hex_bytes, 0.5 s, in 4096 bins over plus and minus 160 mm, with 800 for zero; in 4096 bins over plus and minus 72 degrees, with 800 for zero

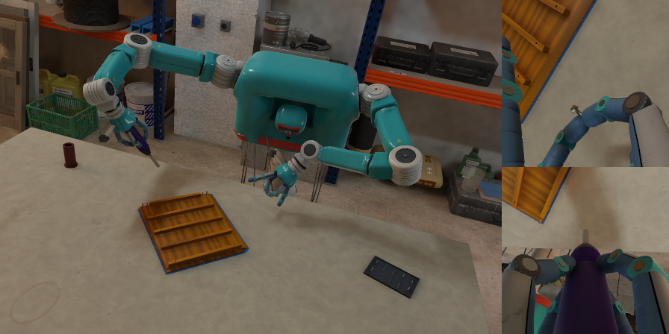R -289 689 1193, 43 86 29, -33 -15 93, 29, tips 0 -21 123, 21 0 123, 0 21 122, -21 0 123. L 148 827 1160, -64 76 -14, -21 0 98, 0, tips 0 5 111, 83 0 119, 0 -5 111, -76 0 122. Base. Camera 915, 6 53 85, 99 -12 0

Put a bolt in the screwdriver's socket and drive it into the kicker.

4A13D89F179D6DD85AE35800800800800800800800800800800800800800800800800800800FFF800800800800800800800800800800800800800800800
